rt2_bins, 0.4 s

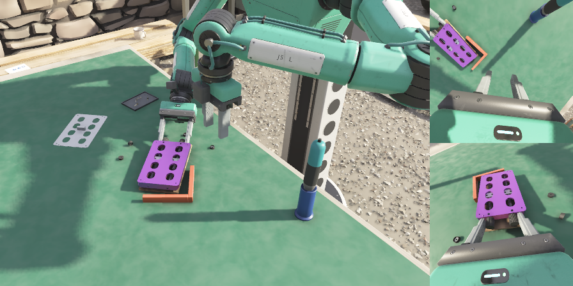R 498 -13 792, 57 62 -54, 74 -68 1, 73. L 561 301 1041, -1 -1 -100, 0 100 -1, 44. Base. Camera 975 887 1527, -46 -66 -59, -82 57 0

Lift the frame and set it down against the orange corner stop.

0 126 128 128 130 129 128 109 128 128 128 128 128 128 153 128 128 128
